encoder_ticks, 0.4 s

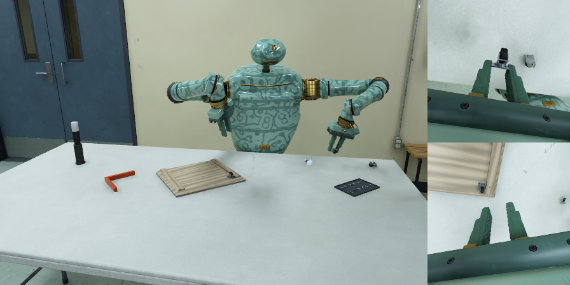R joints 114 42 -85 80 -114 135 123, 540 -227 223, -29 23 -93, -73 58 37, 24. L joints 122 72 -115 126 -100 89 19, 394 271 82, -17 -24 -96, -4 -97 25, 23. Torso joints 196. Base. Camera 1797 -310 578, -95 2 -30, 3 100 -2
3345,2525,1086,2957,750,3585,3443,24,3432,2863,738,3477,905,3060,2267,23,196,0,0,2048

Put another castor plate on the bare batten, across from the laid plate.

3243,2384,1127,2799,898,3566,3203,24,3344,2774,826,3455,1082,2815,2189,0,196,0,0,2048
